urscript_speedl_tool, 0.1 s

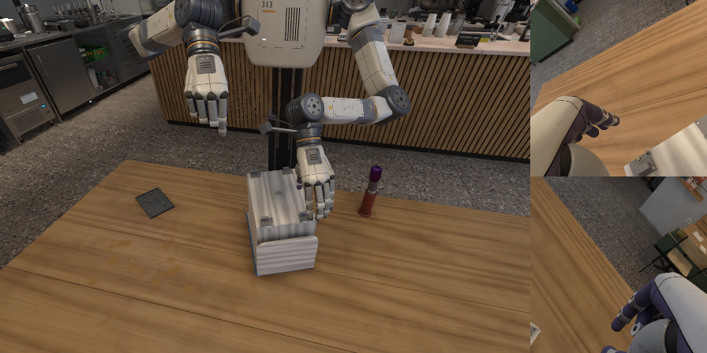R -90 256 487, 3 100 -4, 18 -4 -98, 8, tips 14 31 124, 15 63 126, 6 44 74, -10 40 66, -21 39 60. L 102 459 486, 2 100 -3, -18 3 98, 96, tips 15 12 123, 21 -102 126, 4 -106 125, -13 -103 122, -27 -99 105. Base. Camera 712, 0 62 79, 100 0 0

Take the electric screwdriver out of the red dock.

speedl(in_tool([0.000, 0.000, 0.000, 0.00, 0.00, 0.00]), a=5) # right
rq_move(234) # right
set_thumb([0.000, 0.000, 0.000]) # right
set_index([0.000, 0.000, 0.000]) # right
set_middle([0.000, 0.000, 0.000]) # right
set_ring([0.000, 0.000, 0.000]) # right
set_little([0.000, 0.000, 0.000]) # right
speedl(in_tool([0.000, 0.000, 0.000, 0.00, 0.00, 0.00]), a=5) # left
rq_move(0) # left
set_thumb([0.000, 0.000, 0.000]) # left
set_index([0.000, 0.000, 0.000]) # left
set_middle([0.000, 0.000, 0.000]) # left
set_ring([0.000, 0.000, 0.000]) # left
set_little([0.000, 0.000, 0.000]) # left
set_base([0.000, 0.000, 0.00])
